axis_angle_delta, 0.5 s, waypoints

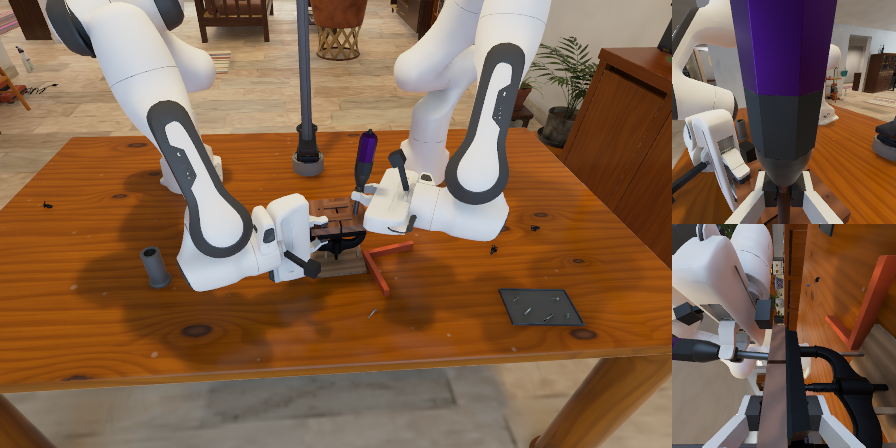R 478 25 133, -40 91 -1, 0 -1 -100, 34. L 445 106 206, -39 -92 3, -92 39 -5, 11. Camera 1118 3 669, -78 6 -63, 7 100 1

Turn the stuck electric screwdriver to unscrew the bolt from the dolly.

right position: 0.0 0.0 0.0; rotation: 0.79 0.38 -0.48 0.4; gripper: 0.0
left position: -0.4 0.2 0.0; rotation: 0.04 0.01 1.00 20.6; gripper: 0.0
